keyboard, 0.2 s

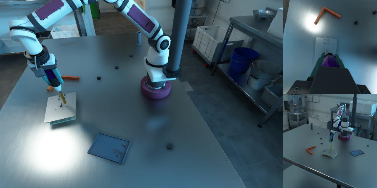R -362 407 511, -8 96 26, 96 0 29, 33. Camera 588, 0 68 73, 100 0 0

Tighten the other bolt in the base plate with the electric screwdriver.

> d3 f3 s6 x9
